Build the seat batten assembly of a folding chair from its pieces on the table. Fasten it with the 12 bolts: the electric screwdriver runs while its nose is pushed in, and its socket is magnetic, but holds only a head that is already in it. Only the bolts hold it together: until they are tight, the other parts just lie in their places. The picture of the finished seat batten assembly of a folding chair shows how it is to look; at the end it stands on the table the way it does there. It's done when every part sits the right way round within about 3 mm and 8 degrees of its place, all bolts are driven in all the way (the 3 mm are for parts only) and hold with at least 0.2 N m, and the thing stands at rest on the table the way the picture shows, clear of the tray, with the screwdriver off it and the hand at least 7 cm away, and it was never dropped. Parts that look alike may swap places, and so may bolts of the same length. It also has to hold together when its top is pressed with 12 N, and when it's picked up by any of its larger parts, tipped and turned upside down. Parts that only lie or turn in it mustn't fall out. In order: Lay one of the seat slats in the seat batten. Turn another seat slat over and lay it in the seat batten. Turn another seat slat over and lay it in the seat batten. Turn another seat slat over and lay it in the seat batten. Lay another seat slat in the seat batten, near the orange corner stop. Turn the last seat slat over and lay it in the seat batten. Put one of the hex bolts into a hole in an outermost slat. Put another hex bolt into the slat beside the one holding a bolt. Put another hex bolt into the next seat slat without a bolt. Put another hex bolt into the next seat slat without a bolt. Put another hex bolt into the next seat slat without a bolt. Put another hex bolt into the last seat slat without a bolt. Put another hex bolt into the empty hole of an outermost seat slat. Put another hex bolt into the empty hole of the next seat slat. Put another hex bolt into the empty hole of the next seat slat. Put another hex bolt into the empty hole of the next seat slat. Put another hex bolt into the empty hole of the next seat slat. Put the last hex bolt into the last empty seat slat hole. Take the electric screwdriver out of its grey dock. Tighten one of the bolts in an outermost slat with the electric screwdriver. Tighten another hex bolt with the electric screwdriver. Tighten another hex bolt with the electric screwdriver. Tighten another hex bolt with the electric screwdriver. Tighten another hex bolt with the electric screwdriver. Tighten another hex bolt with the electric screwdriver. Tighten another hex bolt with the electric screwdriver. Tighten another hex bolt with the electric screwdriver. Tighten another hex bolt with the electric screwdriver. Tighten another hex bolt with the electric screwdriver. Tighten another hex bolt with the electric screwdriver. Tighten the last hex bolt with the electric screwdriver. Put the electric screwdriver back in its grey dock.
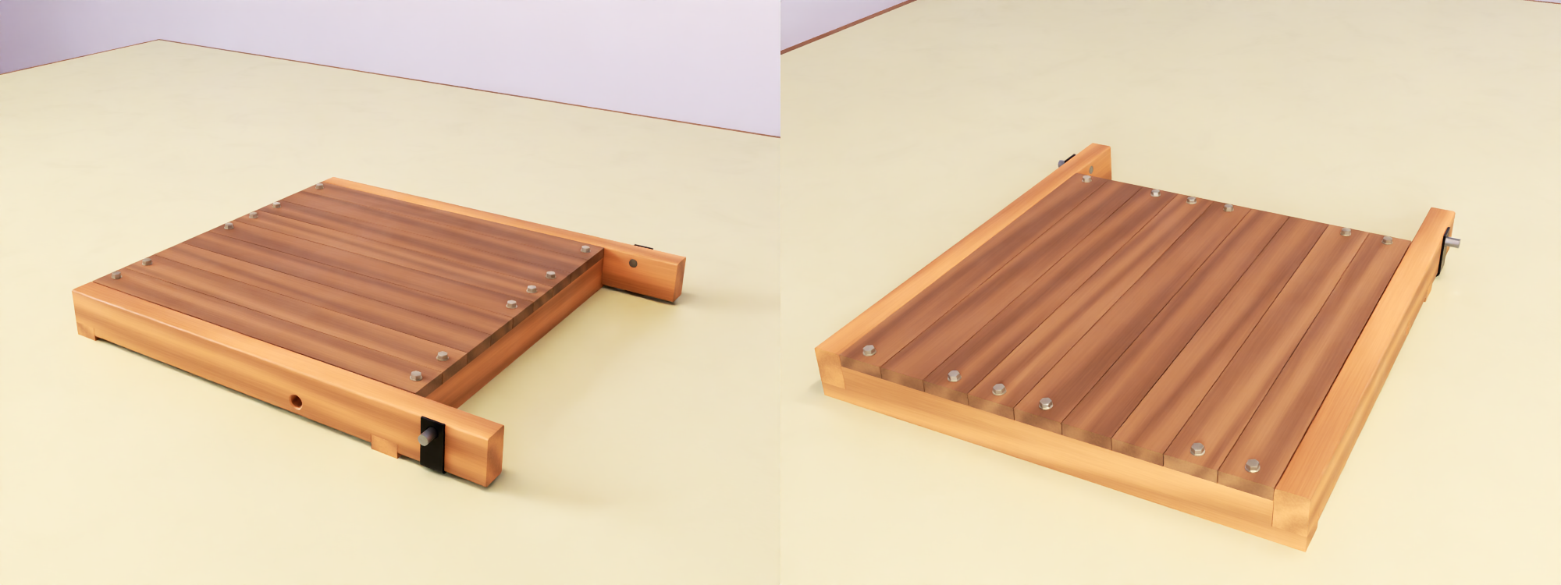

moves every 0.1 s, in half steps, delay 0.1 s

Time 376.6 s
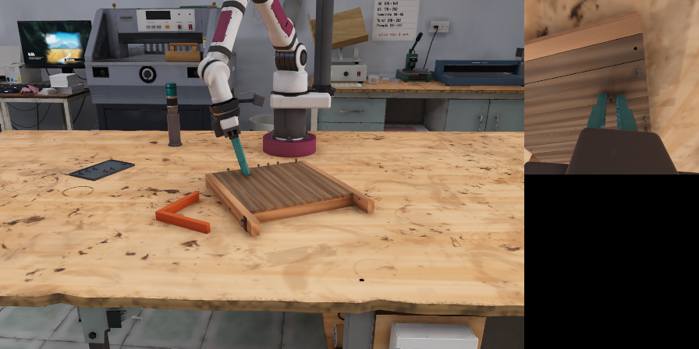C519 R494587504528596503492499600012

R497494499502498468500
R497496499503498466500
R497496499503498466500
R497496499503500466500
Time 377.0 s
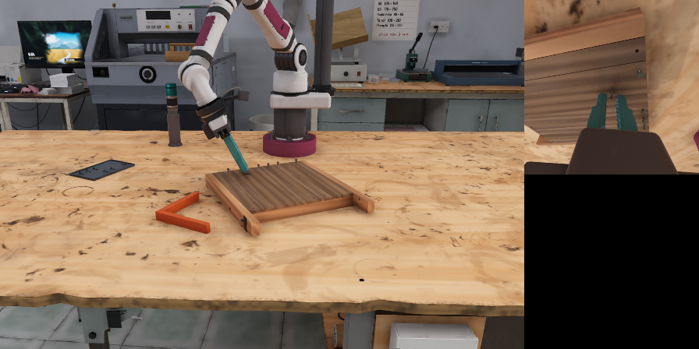C519 R494586503547588505491499600012

R497496499503500466500
R496496500504498465500
R496498500503498466500
R498498501502500468500
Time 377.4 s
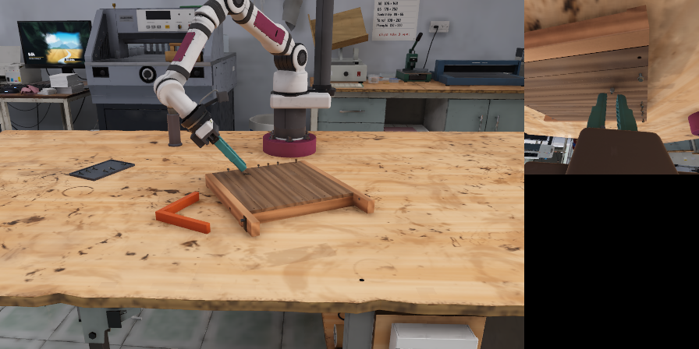C519 R493585503567573508490499599012

R498498501502500473500
R500498500502500480500
R500500500500500488500
R500500500
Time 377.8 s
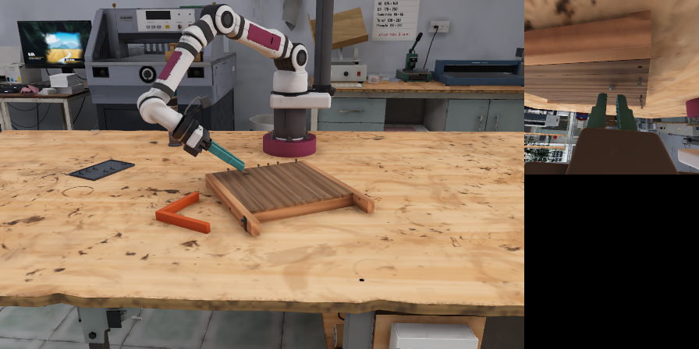C519 R493584503580559509489499599012

hold
hold
hold
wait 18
R503504501500498500500
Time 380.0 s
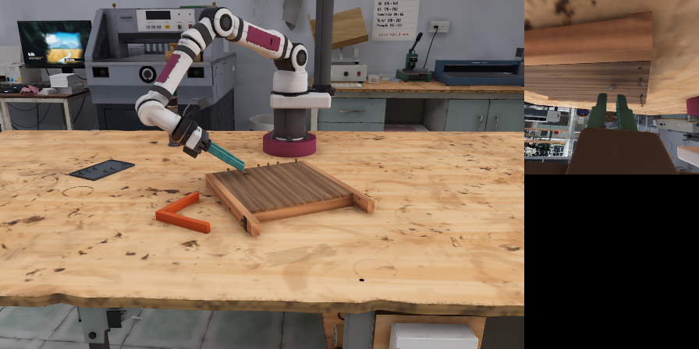C519 R493584503582557509489500599012

R507510500500494500500
R510514501500492500500
R510516501500492500500
R505512501
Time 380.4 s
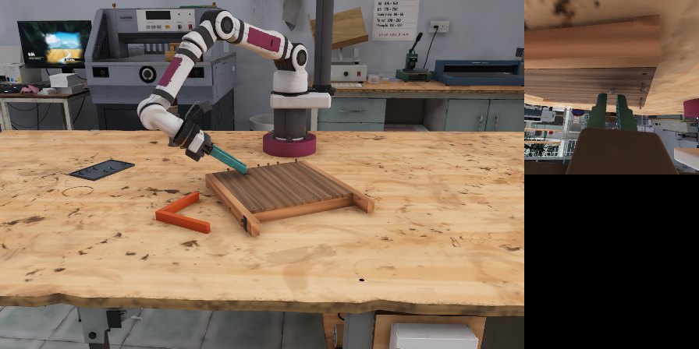C519 R494586503581557513485500599012

R503508501
hold
R500502500500500500497
hold
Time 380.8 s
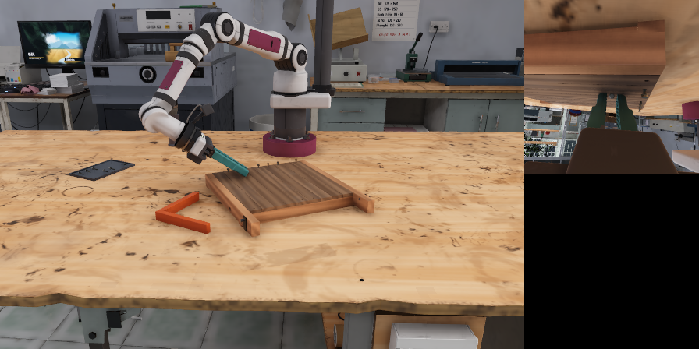C519 R495588504581557514484500599012

hold
R500502500501500502497
hold
hold
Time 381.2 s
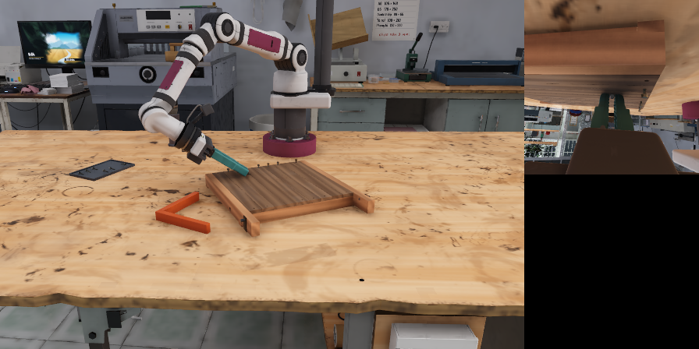C519 R495588504581557514484499599007

hold
R500502500500500500497
hold
hold
hold
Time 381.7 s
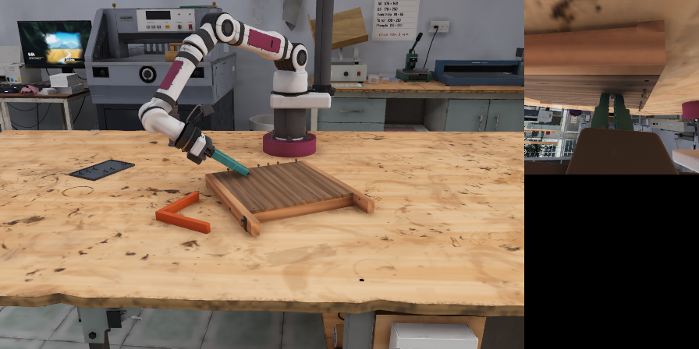C519 R495588503581557514484499599006

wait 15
R500498500
R500480500499500503500
R498462501499500505500
R494458501497502518500
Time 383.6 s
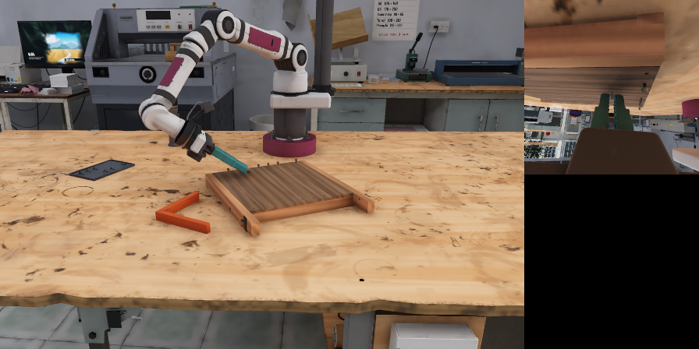C519 R495585504580558514484499599006

R488464503497506530500
R486476504498506536500
R485486502499506538500
R485492502499506538500
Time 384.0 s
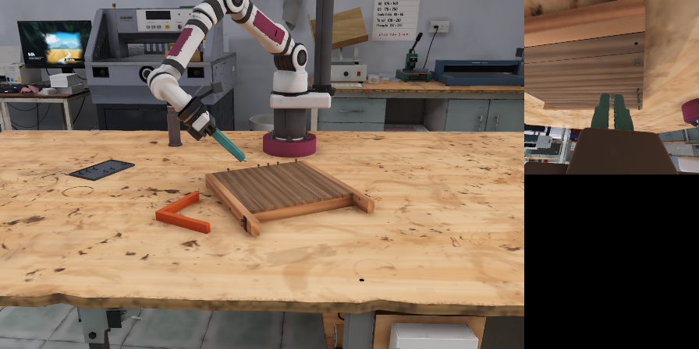C519 R492579504566574510488498599006

R484494505499506538500
R483496503498506539500
R485498502499506538500
R485500502499506538500
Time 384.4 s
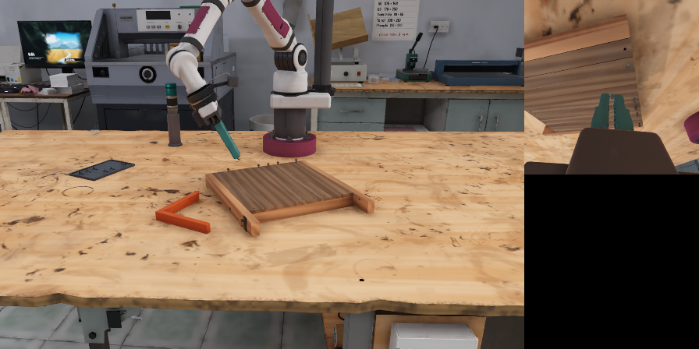C519 R489578505543590506493497600006

R486500504500504539500
R484500505502504538500
R484500505502506538500
R485500502502506538500
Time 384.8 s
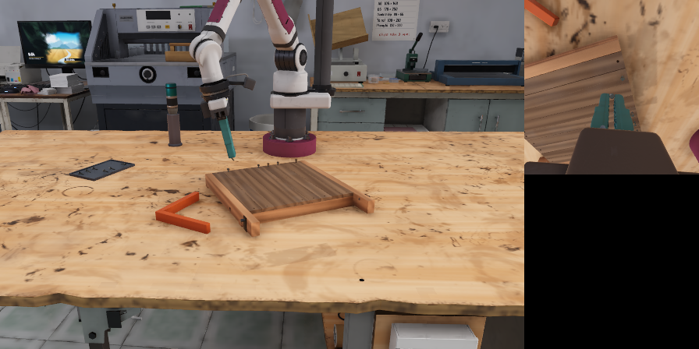C519 R485578506517598505498495600006

R485500502502504538500
R485500502502504538500
R486500504503506540500
R486502504505506539500
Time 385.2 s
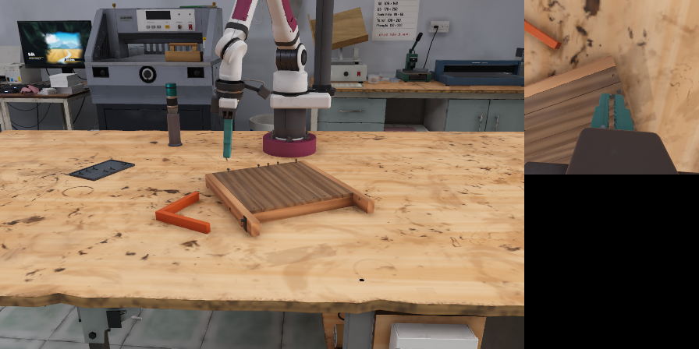C519 R482577506489599506503494600006

R486506504504506537500
R485512502504506537500
R486520504503504533500
R491526501503502524500
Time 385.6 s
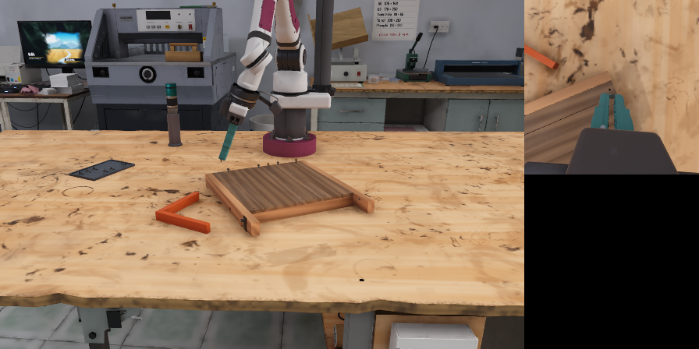C519 R479579507463592510509493599006

R496528500
R498520501500502504500
hold
R500500500500500500500
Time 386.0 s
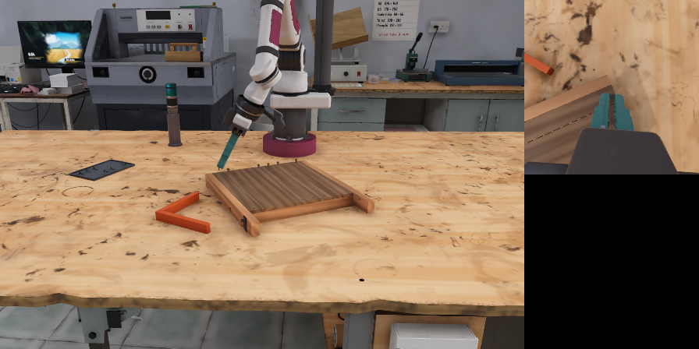C519 R478584507456589511511493599006

hold
hold
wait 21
R499504498
R499506498
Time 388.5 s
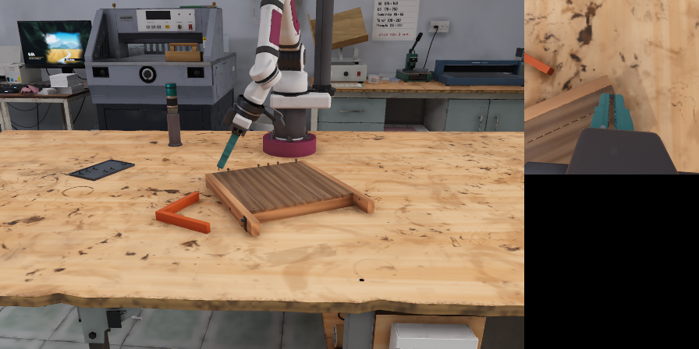C519 R478584507456589511510493599006

R500508500
R500506500
R498506501
hold
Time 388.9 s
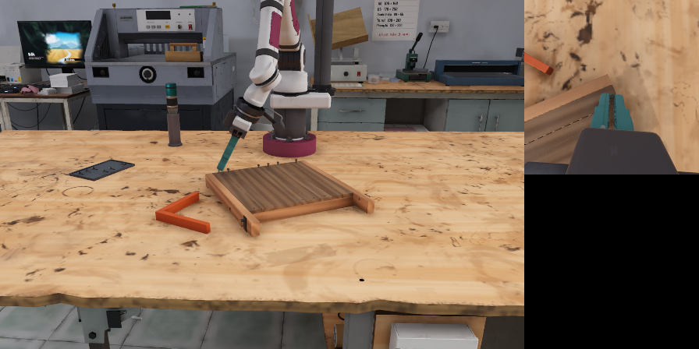C519 R478585507456589511510492599006

R498504501
R497502499
R496502500
hold
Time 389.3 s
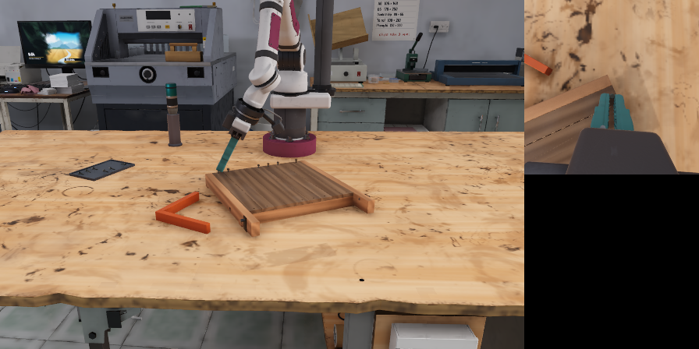C519 R478586507456589511510493599006

R500504500
hold
hold
hold
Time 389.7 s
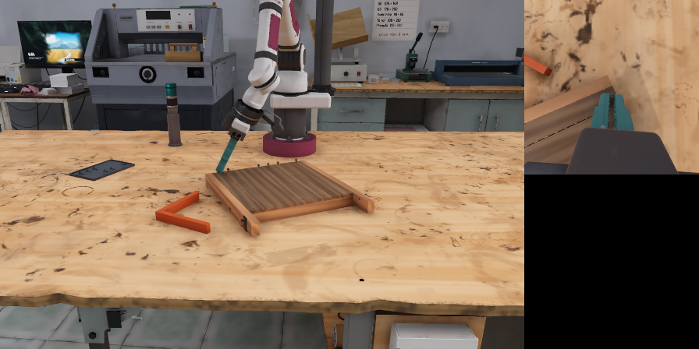C519 R477587507456589511510493599006

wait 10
R500502500
R500504500
R500506500
R500506500
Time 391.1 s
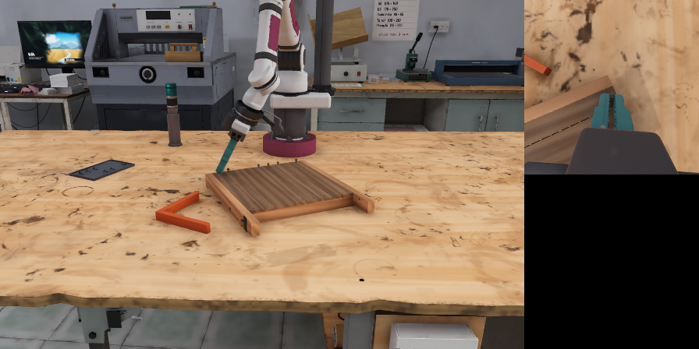C519 R477587507456589511510492599006

hold
hold
hold
hold
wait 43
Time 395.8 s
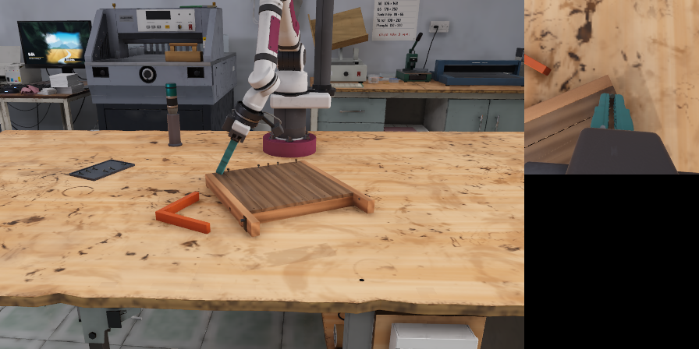C519 R478588507456589511510493599006

hold
hold
hold
hold
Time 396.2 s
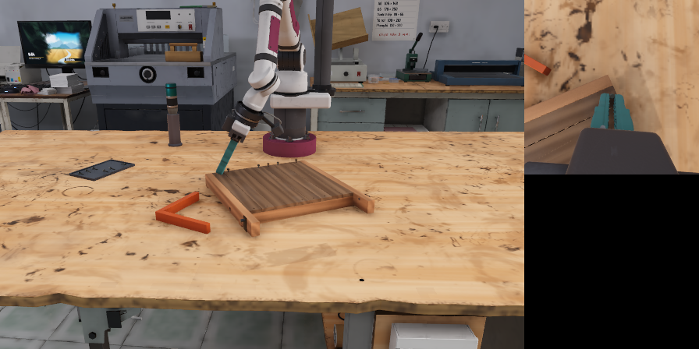C519 R478588507456589511510493599006

hold
hold
hold
hold
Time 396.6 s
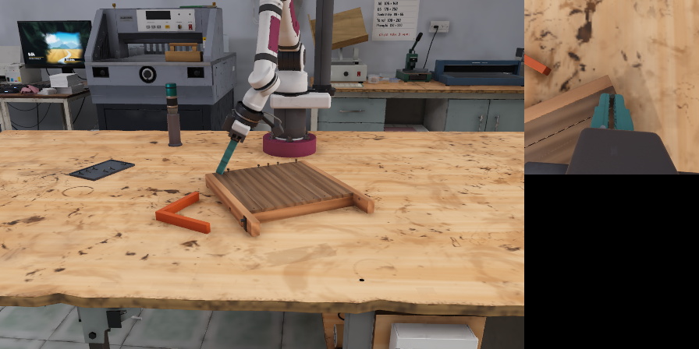C519 R478588507456589511510493599006

hold
hold
hold
hold
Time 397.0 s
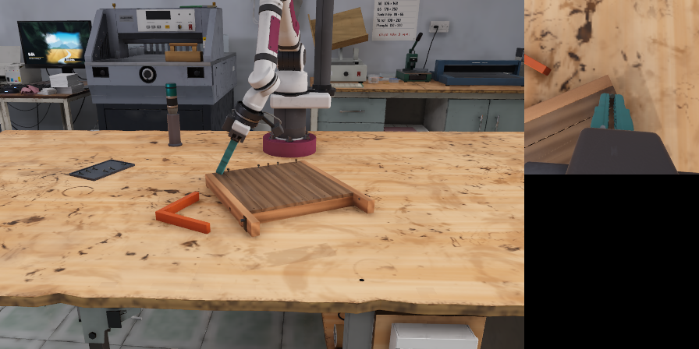C519 R478588507456589511510493599006

hold
hold
hold
hold
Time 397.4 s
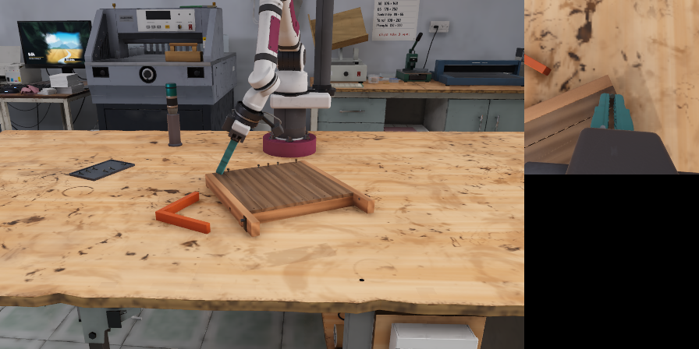C519 R478588507456589511510493599006

hold
hold
hold
hold
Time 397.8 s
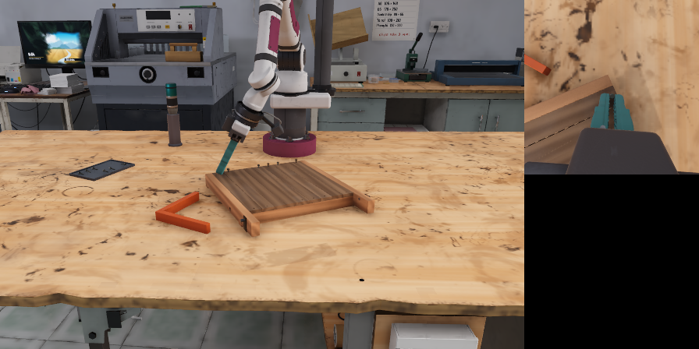C519 R478588507456589511510493599006

hold
hold
hold
hold
hold
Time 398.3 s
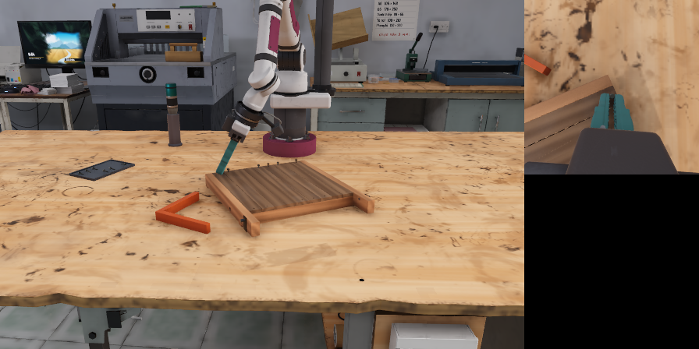C519 R478588507456589511510493599006

hold
hold
hold
hold
hold
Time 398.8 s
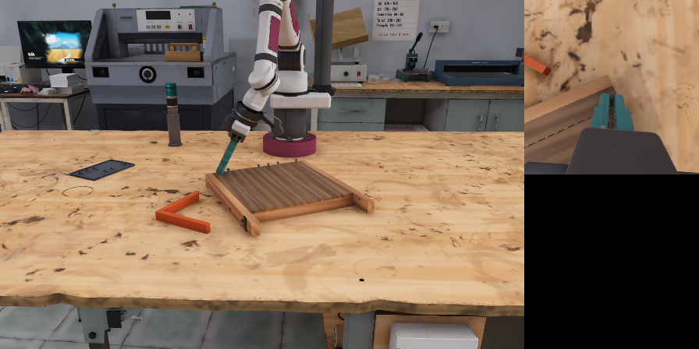C519 R478588507456589511510493599006

hold
hold
hold
hold
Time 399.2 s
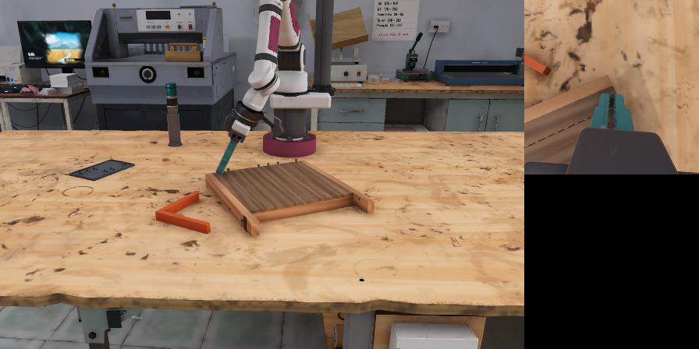C519 R478588507456589511510493599006

hold
hold
hold
hold
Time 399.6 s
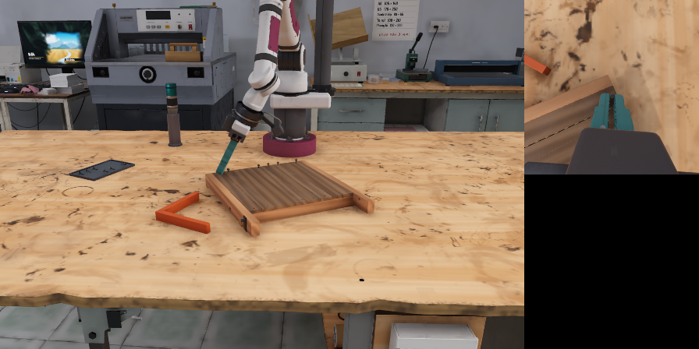C519 R478588507456589511510493599006

hold
hold
hold
hold
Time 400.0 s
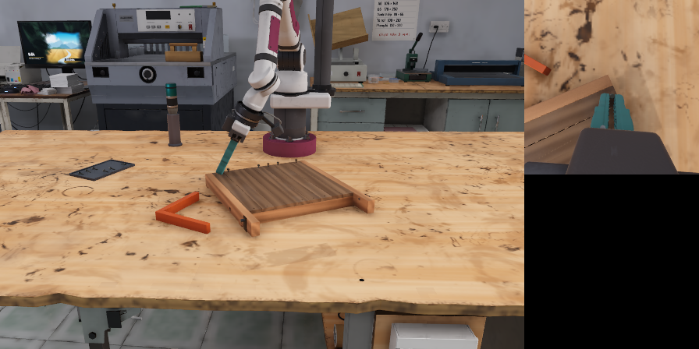C519 R478588507456589511510493599006

hold
hold
hold
R500502500500500500506
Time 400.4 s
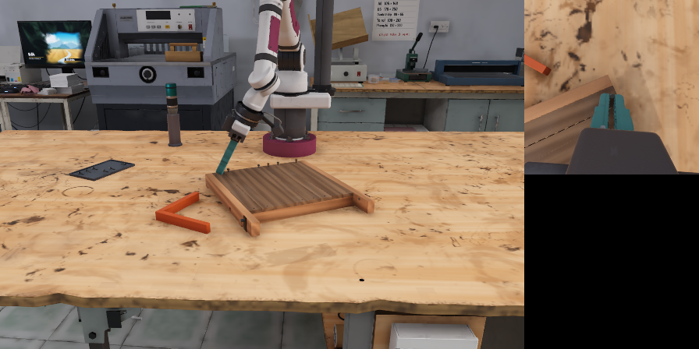C519 R478588507456589511510493599006

R500500500
R500498500
R497482499
R492464502
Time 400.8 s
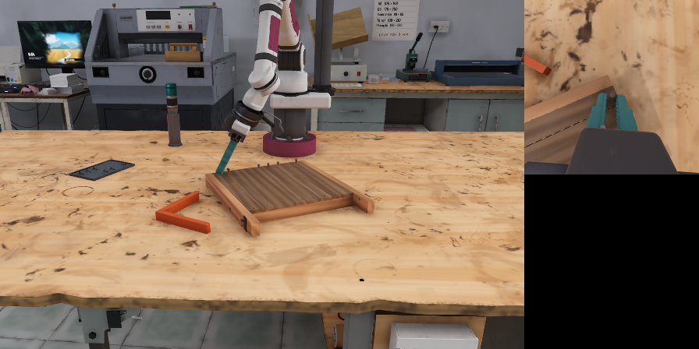C519 R478587507456589511510493599012

R464466514499504494500
R432482527497508488500
R411494535496510486500
R403498537496512486500
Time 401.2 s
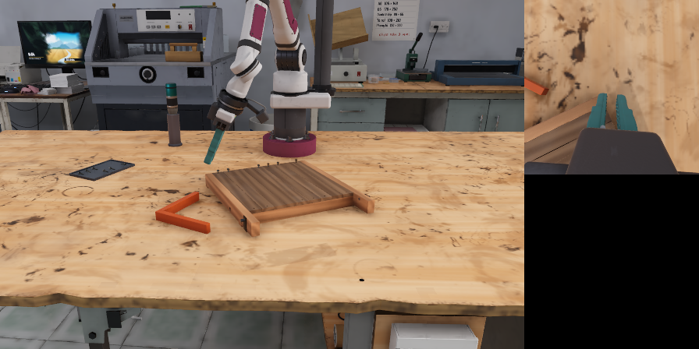C519 R468582511462592511513494599012

R402500538496512486500
R402500538496510486500
R400500539493510485500
R401502541493510485500
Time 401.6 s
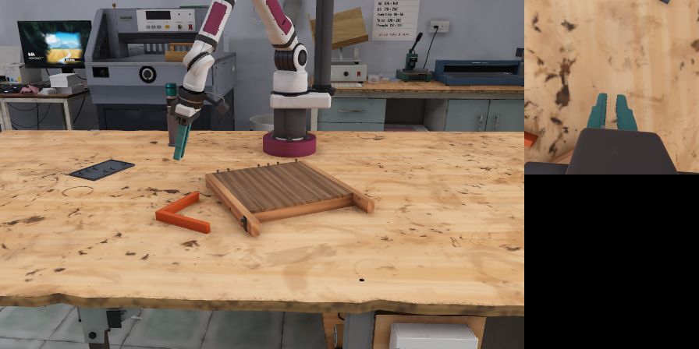C519 R448582519474596511520495598012

R401502541495510487500
R400502539495510487500
R400502539493512488500
R400502539493512488500
